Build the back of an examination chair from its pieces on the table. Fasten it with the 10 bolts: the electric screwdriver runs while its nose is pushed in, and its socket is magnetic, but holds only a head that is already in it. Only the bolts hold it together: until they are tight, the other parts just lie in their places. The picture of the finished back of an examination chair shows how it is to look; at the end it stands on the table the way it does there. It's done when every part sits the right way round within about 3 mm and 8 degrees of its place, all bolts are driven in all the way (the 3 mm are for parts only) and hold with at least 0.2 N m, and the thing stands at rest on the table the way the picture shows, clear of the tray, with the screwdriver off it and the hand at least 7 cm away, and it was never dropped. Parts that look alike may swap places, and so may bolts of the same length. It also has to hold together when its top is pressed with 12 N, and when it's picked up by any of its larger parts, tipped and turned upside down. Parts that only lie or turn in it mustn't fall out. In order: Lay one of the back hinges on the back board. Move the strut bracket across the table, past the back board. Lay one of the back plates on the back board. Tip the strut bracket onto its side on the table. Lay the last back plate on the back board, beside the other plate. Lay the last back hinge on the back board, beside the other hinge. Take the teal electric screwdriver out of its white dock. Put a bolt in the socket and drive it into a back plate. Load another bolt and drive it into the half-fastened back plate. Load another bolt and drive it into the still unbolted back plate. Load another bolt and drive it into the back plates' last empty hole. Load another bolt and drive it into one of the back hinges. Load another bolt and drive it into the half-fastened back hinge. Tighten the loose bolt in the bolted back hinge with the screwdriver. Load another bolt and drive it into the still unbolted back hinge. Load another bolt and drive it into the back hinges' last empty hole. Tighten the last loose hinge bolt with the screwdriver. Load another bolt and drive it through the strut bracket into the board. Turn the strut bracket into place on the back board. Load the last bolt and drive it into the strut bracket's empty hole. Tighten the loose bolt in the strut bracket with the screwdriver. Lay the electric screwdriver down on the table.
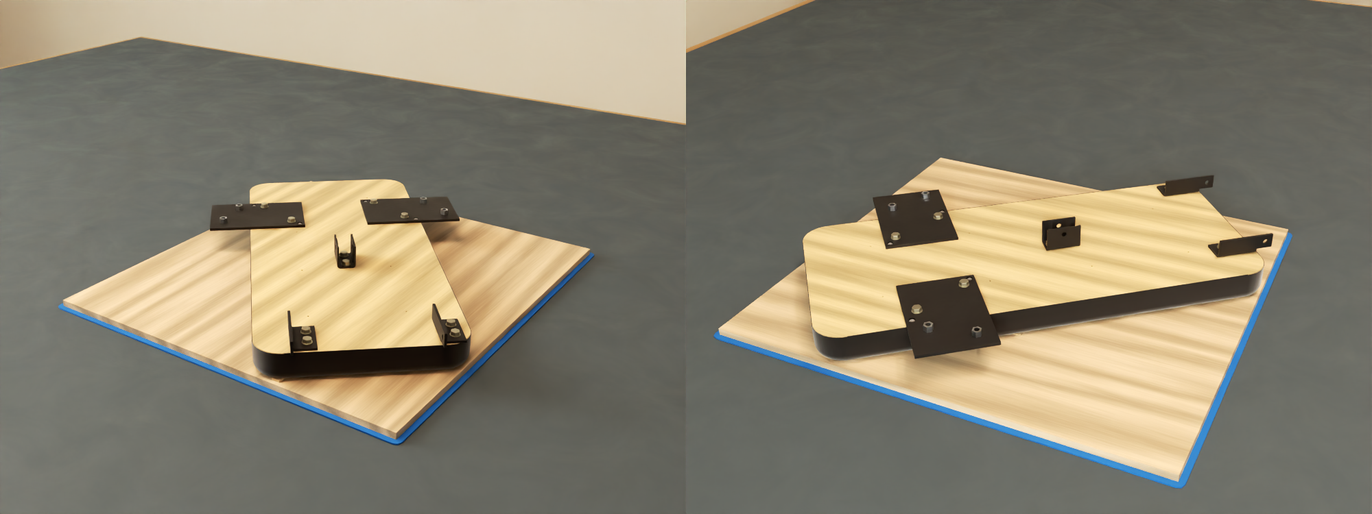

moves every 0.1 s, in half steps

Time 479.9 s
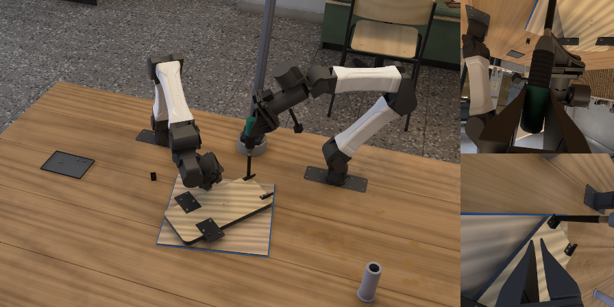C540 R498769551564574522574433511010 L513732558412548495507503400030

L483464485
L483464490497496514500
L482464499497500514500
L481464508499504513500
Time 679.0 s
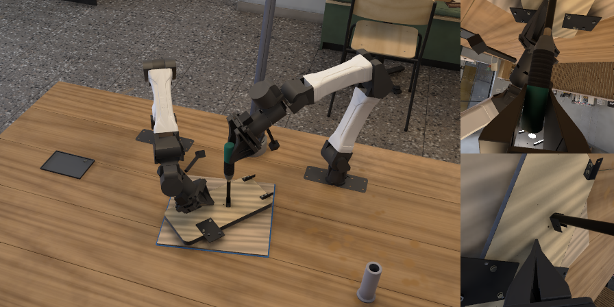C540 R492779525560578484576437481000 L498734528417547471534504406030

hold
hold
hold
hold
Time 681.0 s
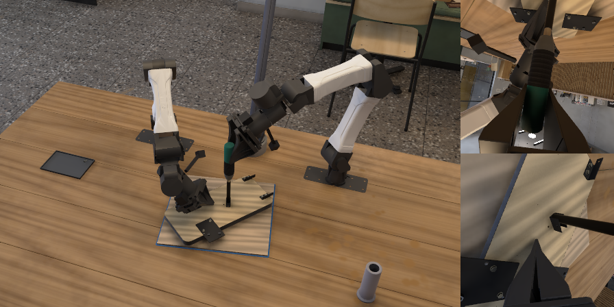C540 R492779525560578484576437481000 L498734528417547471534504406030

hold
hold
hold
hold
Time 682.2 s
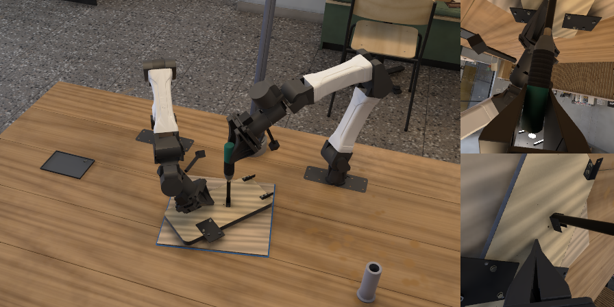C540 R492779525560578484576437481000 L498734528417547471534504406030

hold
hold
hold
hold
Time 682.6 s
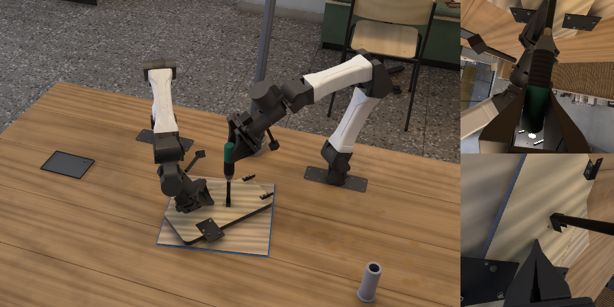C540 R492779525560578484576437481000 L498734528417547471534504406030

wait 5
L506514500501500493500
L524546505506500483500
L545584514512500467500
L568622524518500449500
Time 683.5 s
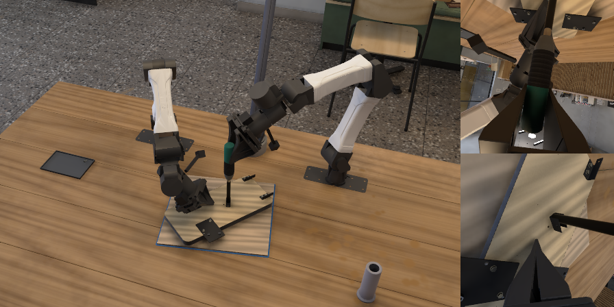C540 R492779525560578484576437481000 L498734528417548472534504406030

L591654532523498434500
L595660532524498432500
hold
L595652531
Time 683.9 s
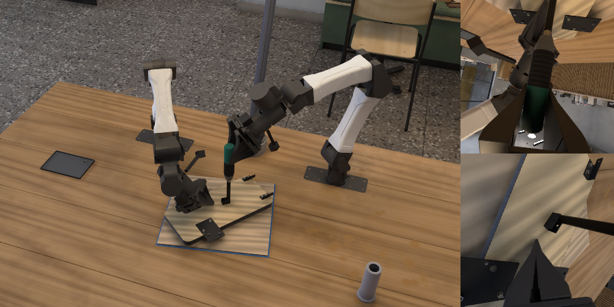C540 R492779525560578484576437481000 L499736529417549472534504406030

L589644528522498437500
L555584512513498462500
L514518498501500491500
L505508496500500496500
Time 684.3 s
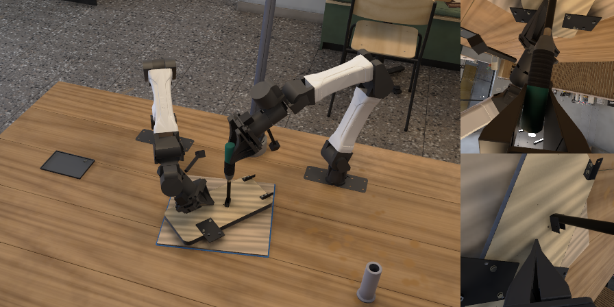C540 R492779525560578484576437481000 L499734528416546471534504406030

L505510496
hold
hold
hold
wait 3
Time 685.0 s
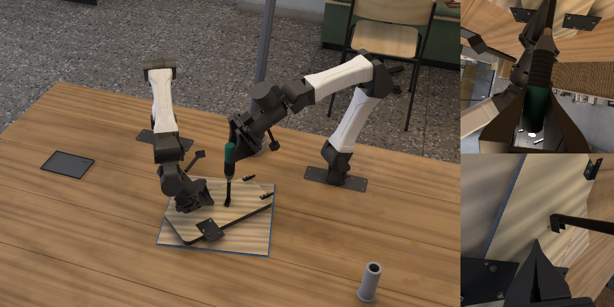C540 R492779525560578484576437481000 L499734528416546471534504406030

hold
hold
hold
hold
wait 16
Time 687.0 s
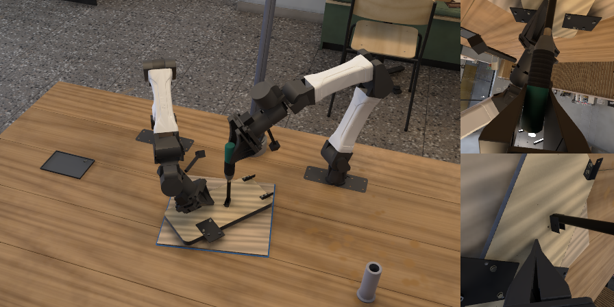C540 R492779525561578484576437481000 L499734528416546471534504406030

hold
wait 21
L501504497501500497500
L493486499499500503500
L485464500496502510500
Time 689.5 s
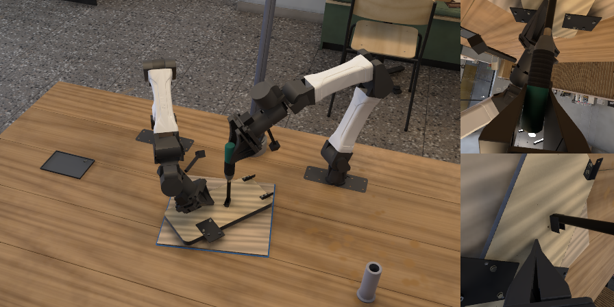C540 R492779525561578484576437481000 L498734528416546471534504406030

L477444501494504517500
L468422502493504526500
L463402504490504534500
L460376514484504545500
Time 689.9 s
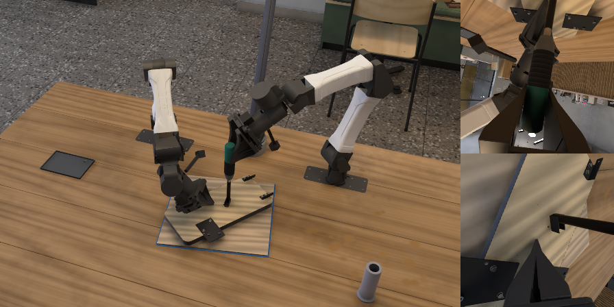C540 R492779525561578484576437481000 L498733529416546471534504406030

L470342543468500565500
L479320560457498580500
L470322549464500577500
L452328520485504564500
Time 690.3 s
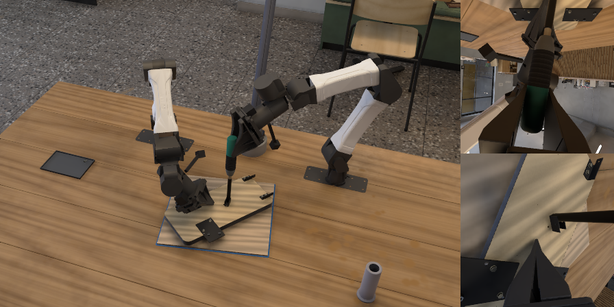C540 R492779525561578484576437481000 L499733536415537462536490407030

L436336485506512552500
L425348459523516540500
L429366447538520534500
L438384450540520535500
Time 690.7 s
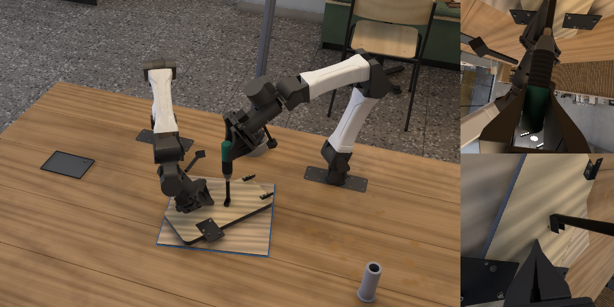C540 R492779525561578484576437481000 L496733528418551473534504406030

L451394470532516541500
L462390498511512549500
L472360531483508563500
L478334557460502577500
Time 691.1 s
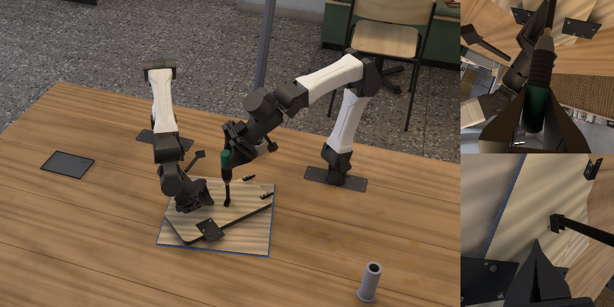C540 R492779525561578484576437481000 L496733523417552479532514406030

L482320577446496585500
L479316576447494587500
L470324560459498579500
L456330535474502569500
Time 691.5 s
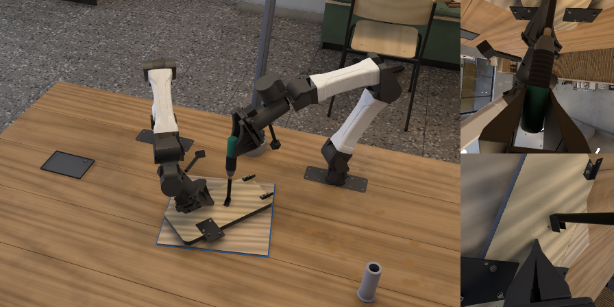C540 R492779525561578484576437481000 L500732535415537464536492407030

L439334503495508556500
L427342476514514546500
L423362454531518535500
L429380449540520534500
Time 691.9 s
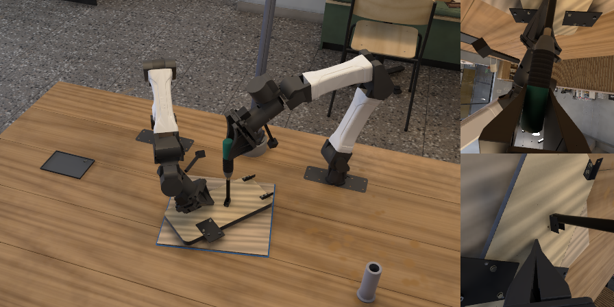C540 R492779525561578484576437481000 L496732529418548470534500406030

L444390458537518537500
L458388481523514545500
L469368513496510558500
L474346541470504570500
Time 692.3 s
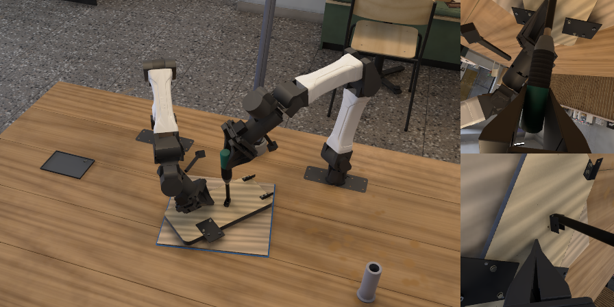C540 R492779525561578484575437481000 L496733522418553481532515407030

L481328566452498582500
L480318573445494587500
L473320567450496583500
L461324548464498575500
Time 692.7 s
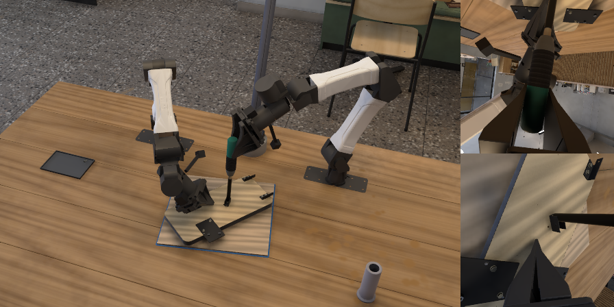C540 R492779525561578484575437481000 L500732534414538465535494407030

L444328516484504562500
L430338487506510552500
L421352461525516540500
L425370448536520535500
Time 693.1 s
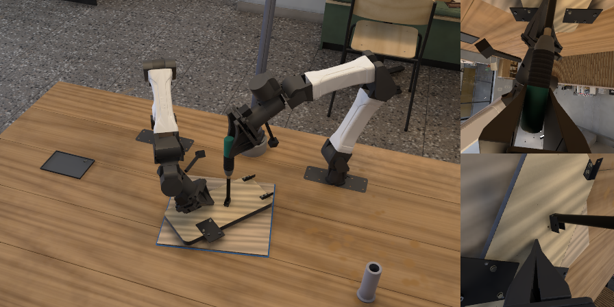C540 R492779525561578484575437481000 L497732531417546468535497406030

L438386454540520535500
L453390469532516541500
L466378501509512553500
L473358530483506565500
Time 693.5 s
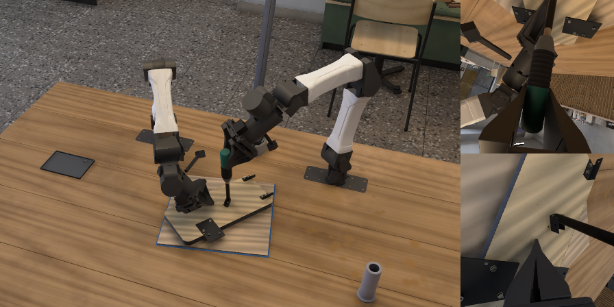C540 R492779525561578484575437481000 L496732522418554481532516407030

L480338556460502577500
L480324573446498585500
L474322573446496585500
L467326561456496578500
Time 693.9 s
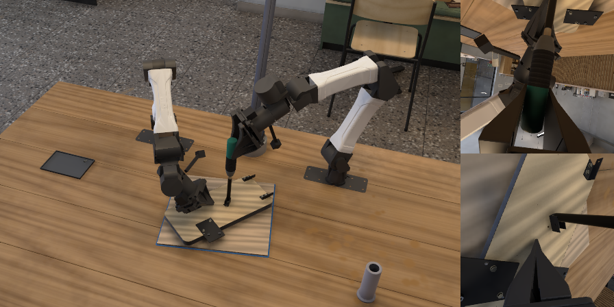C540 R492779525561578484575437481000 L500731533414539467535496406030

L451332533476500568500
L435340500497506555500
L425350470516514543500
L423364454531520535500
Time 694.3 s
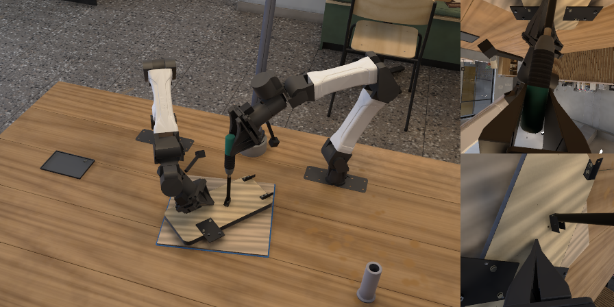C540 R492779525561578484575437481000 L498731533417543466535495407030

L432384450540520534500
L443394461538518536500
L458388487521514546500
L467378515498510555500
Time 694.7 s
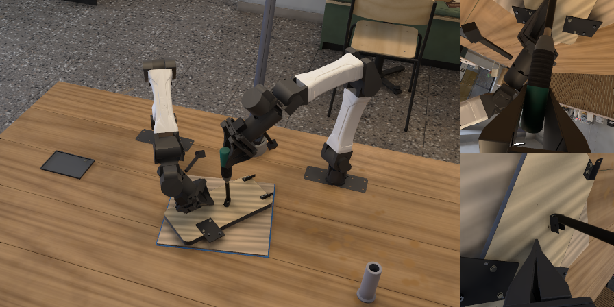C540 R492779525561578484575437481000 L496732522418554481532515407030

L471372544472504559500
L471374555458498560500
L466390538467500552500
L463402511483502544500
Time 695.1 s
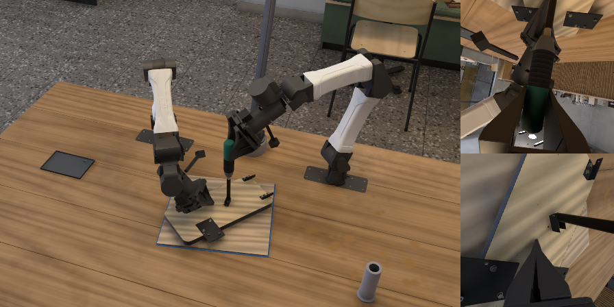C540 R492779525561578484575437481000 L498731529416546471534503406030

L460404501
hold
hold
hold
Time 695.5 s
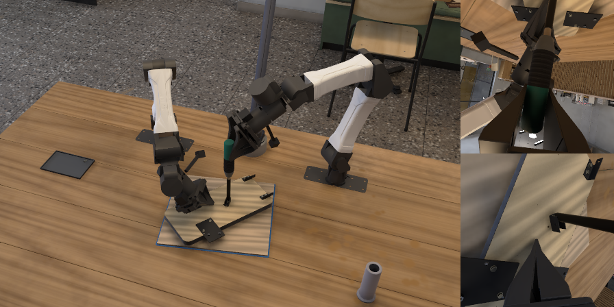C540 R492779525561578484575437481000 L498731529416547471534503406030

hold
hold
hold
hold
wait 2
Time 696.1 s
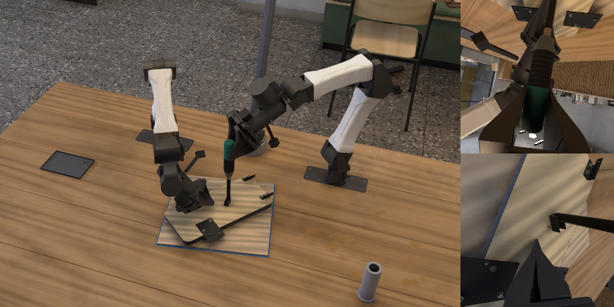C540 R492779525561578484575437481000 L498731529416547471534503406030

hold
hold
hold
hold
